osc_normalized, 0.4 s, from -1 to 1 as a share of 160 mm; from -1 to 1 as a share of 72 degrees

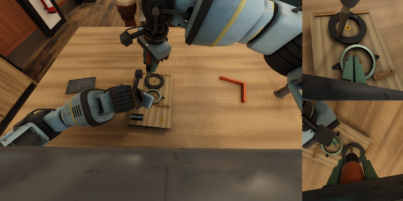R 536 12 184, 17 13 -98, 77 60 21, 38. L 485 15 49, 57 -34 -74, -50 -87 1, 2. Base. Camera 203 2 471, 51 0 -86, 1 -100 0

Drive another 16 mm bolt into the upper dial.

[0.000, -0.001, 0.000, 0.000, 0.000, 0.000, 1.00, 0.000, 0.000, 0.000, 0.000, 0.000, 0.000, 1.00, 0.000, 0.000, 0.000]
